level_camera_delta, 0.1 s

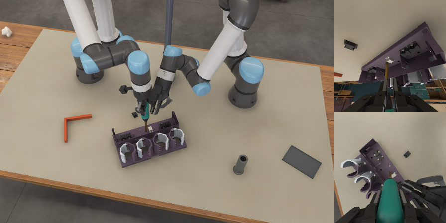R -91 1042 774, 2 100 0, 27 -1 96, 36. L -52 1134 834, -30 70 -64, 91 0 -42, 10. Camera 2011, 0 81 59, 100 0 0

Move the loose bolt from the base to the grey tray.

R500499503500500500491
